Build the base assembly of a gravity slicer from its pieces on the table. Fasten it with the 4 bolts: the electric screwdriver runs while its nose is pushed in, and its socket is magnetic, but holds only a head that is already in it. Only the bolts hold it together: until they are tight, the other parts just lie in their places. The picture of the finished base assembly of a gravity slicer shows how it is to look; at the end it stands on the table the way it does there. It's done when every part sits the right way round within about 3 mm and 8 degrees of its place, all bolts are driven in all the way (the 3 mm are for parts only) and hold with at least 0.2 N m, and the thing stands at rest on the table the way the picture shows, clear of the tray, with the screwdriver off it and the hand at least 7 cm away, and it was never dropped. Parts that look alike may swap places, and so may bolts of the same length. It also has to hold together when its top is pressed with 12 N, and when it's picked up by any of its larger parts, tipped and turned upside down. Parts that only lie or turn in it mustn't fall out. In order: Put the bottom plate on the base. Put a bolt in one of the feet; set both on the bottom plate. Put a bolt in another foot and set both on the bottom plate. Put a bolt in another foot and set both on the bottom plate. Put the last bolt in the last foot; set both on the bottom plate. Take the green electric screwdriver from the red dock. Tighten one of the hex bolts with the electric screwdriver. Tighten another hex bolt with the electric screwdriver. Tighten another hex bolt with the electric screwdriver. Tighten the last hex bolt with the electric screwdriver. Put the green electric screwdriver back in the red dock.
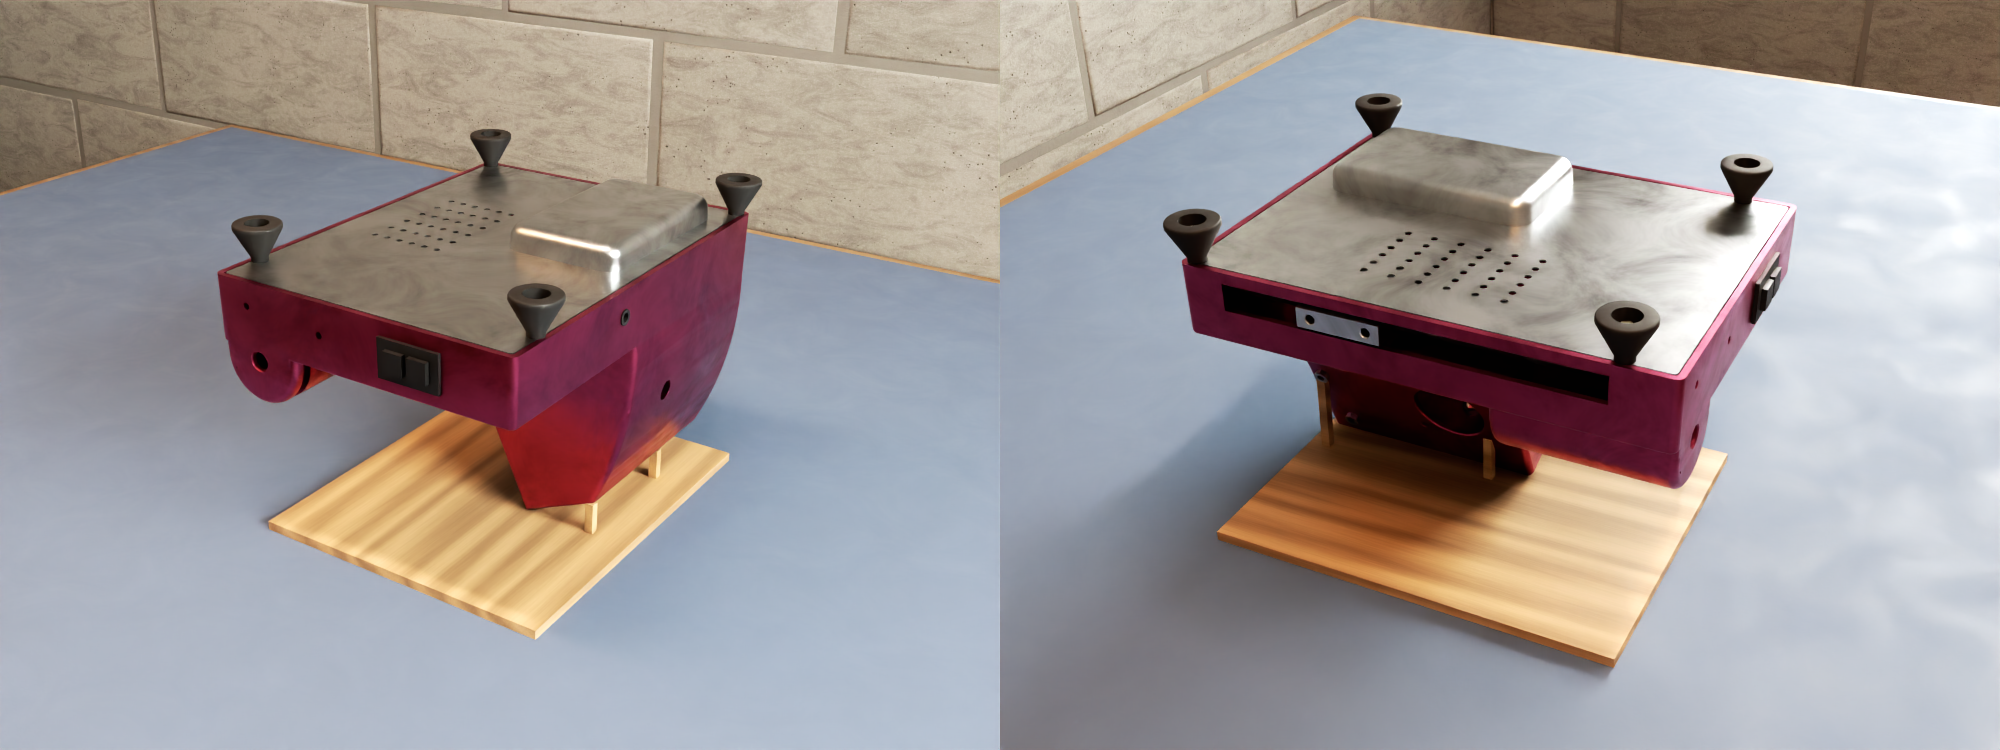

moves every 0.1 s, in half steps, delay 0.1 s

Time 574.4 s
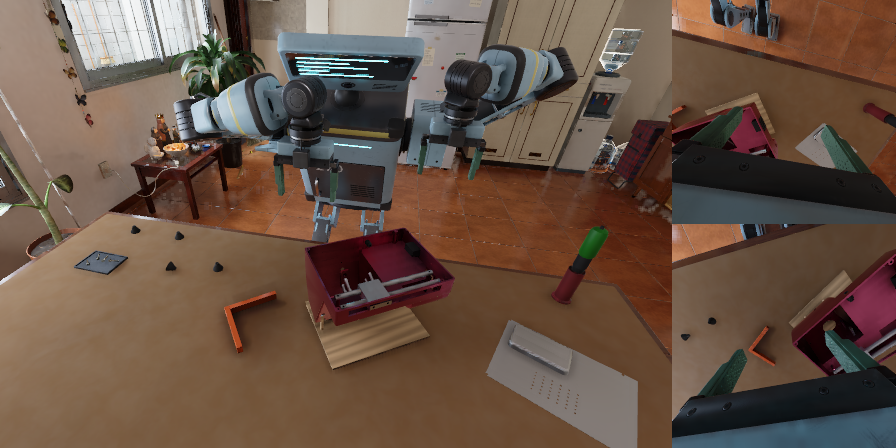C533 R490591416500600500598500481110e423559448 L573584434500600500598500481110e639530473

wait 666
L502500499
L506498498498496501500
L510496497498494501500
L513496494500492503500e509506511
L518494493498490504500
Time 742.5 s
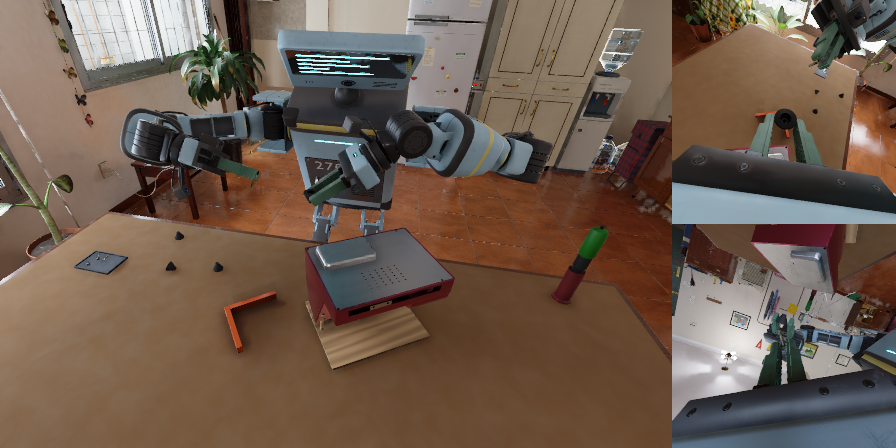C533 R469570399596518480509549587008e384578478 L493579393419557490488501599028e609566422

R545484488530504477500
R543486489530502477500
R542490490527500477500
R541492489527500477500
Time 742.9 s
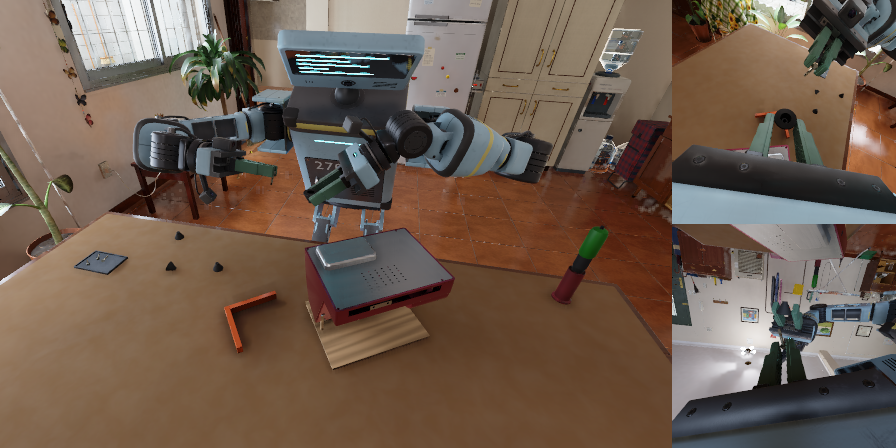C533 R478567397598505480518527595008e387580473 L493579393419557490488501599028e609566422

R542492490530500477500
R545494491529500478500
R549500489520500483500
R551506488511500491500
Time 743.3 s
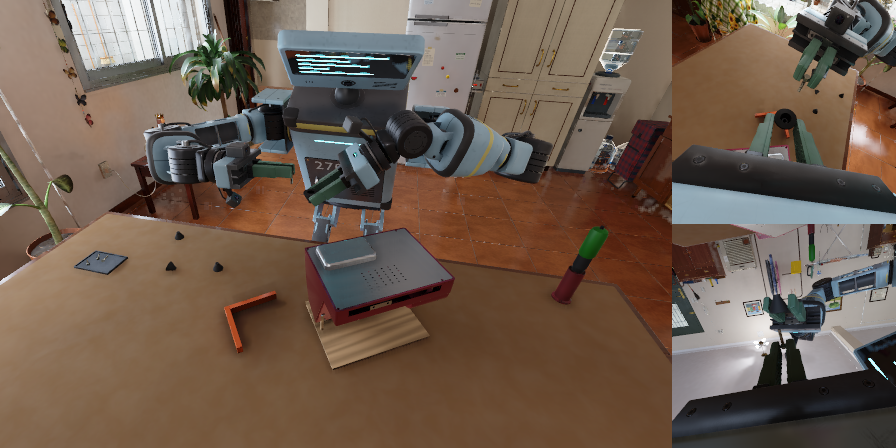C533 R487566394598492480520504598008e392584467 L493579393419557490488501599028e609566422

R535510491
R516514497
R503510500
hold
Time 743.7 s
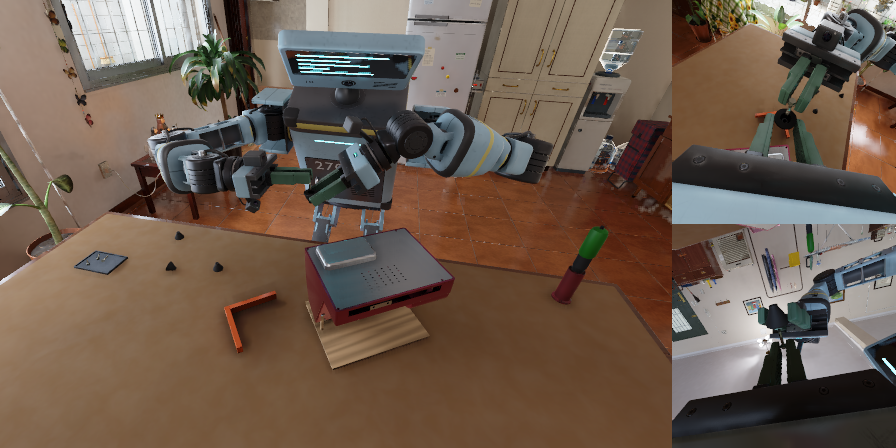C533 R494568393598490480520500598008e394586465 L493579393419557490488501599028e609566422

hold
hold
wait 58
R500504500
R500508500
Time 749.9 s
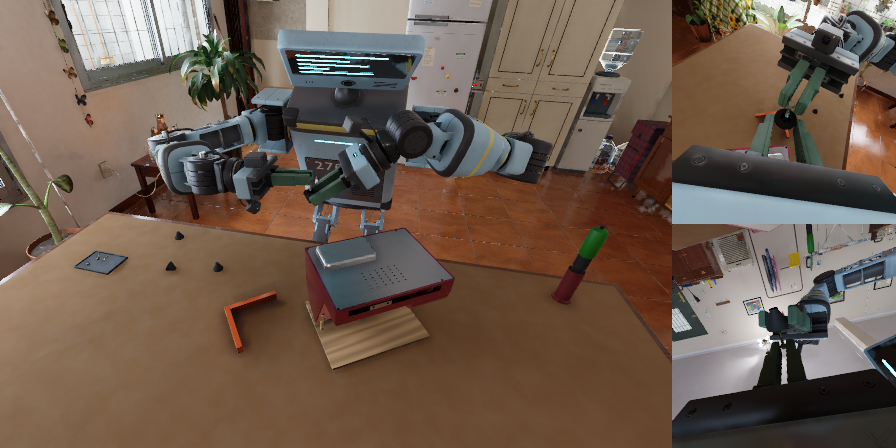C533 R494568393598490480520501598008e394586465 L493579393419557490488501599028e609566422

R500510500
R500510500
R500508500e499500498
hold
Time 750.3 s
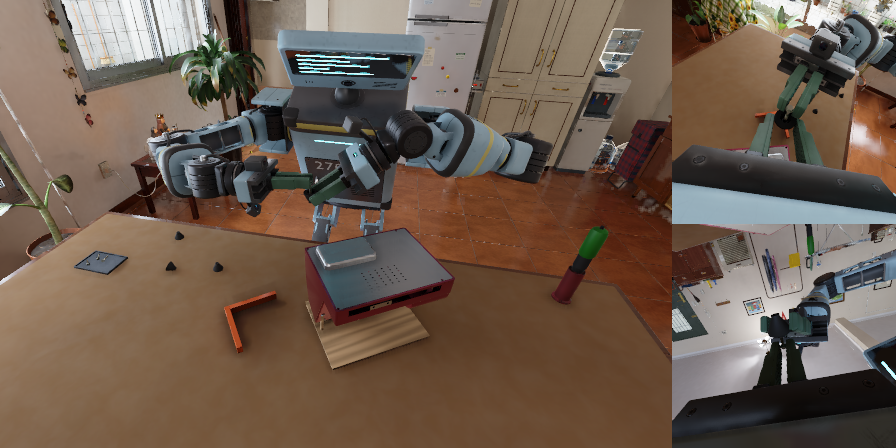C533 R494570393598490480520501598008e394587465 L493579393419557490488501599028e609567422

hold
hold
hold
hold
hold
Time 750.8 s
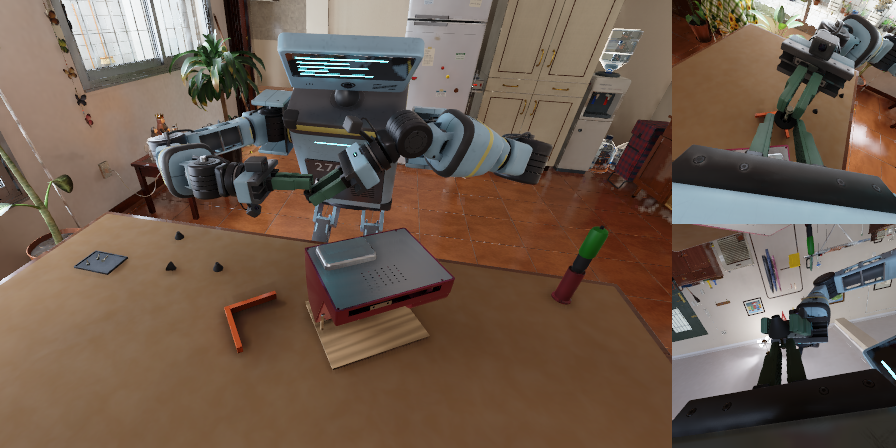C533 R494570393598490480520501598008e394586465 L493579393419557490488501599028e609567422

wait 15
R500500500500498497500
R500500500499498496500
R500504500
R500508500
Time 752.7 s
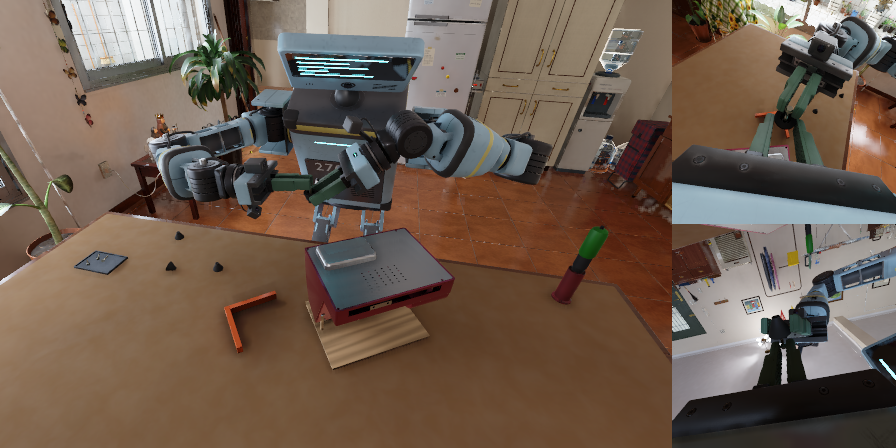C533 R494570393598489481519501598008e394588465 L493579393419557490488501599028e609567422

R500510500
R500510500
R500508500
hold
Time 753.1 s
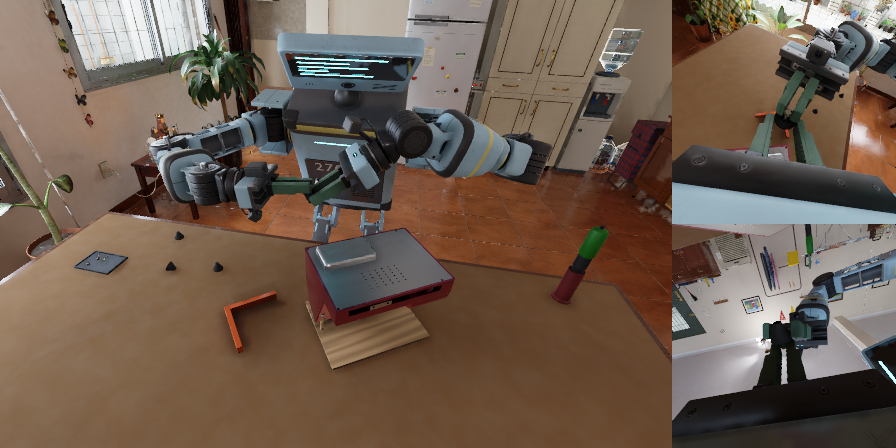C533 R494572393598489481519501598008e394589465 L493579393419557490488501599028e609567422

hold
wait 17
R500500500500500500514
R500500500500500500510
hold
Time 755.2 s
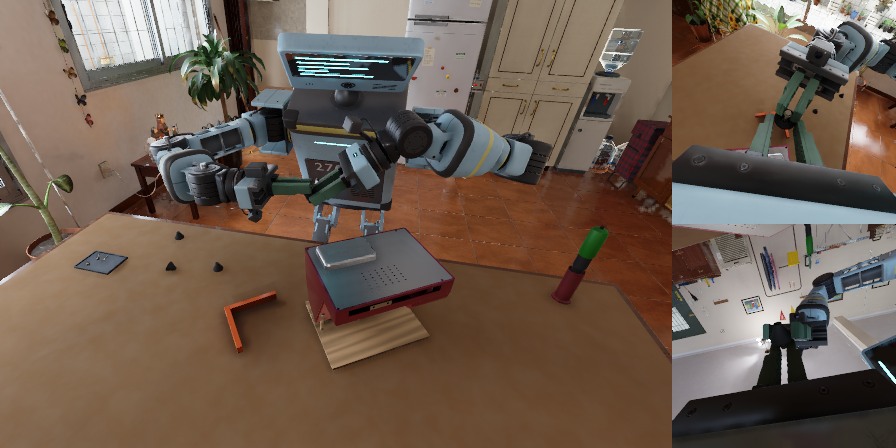C533 R493572392597489480520501598021e394589465 L493579394419558490489501599028e609567422

hold
R495498504
R485492505
R466490506
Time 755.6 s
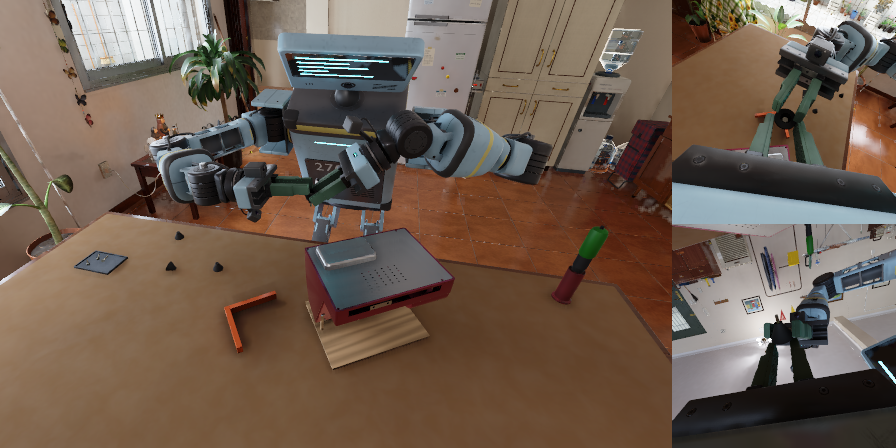C533 R492572393598489481519501598018e394589465 L494579393419557490488501599028e609567422

R441494511
R422498517
R409498517
R410496515
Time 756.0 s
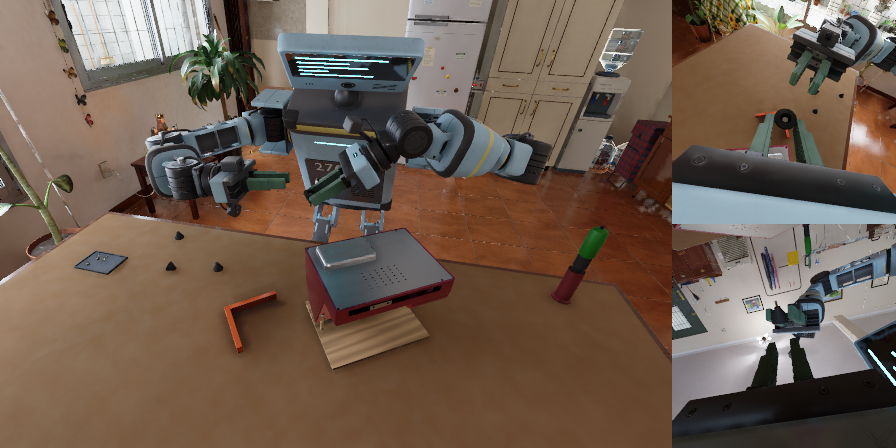C533 R477571396597489481519501598018e387588474 L493579393419557490488501599028e609567422

R418494512
R438494511
R458496507
R477500504
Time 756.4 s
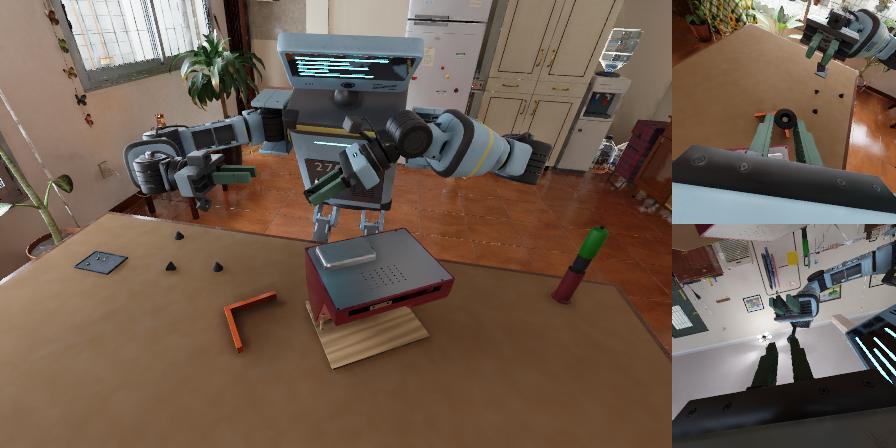C533 R463570399597489481519501598018e382588481 L493579393419557490488501599028e609567422

hold
R500500500
hold
hold
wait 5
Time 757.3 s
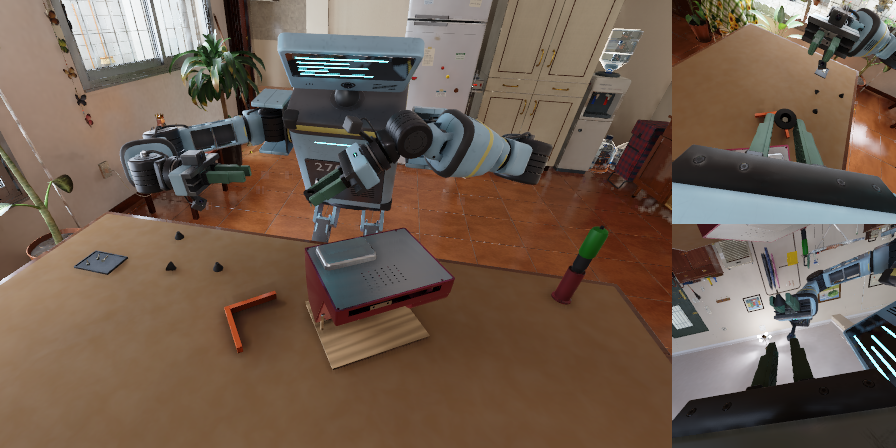C533 R462570399598489481519501598018e382588481 L493579393419557490488501599028e609567422

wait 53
L506502498
L522504495500496500500
L542508490500492500500e536500517
Re500494500 L569514485500490500500
L589520481502490499500
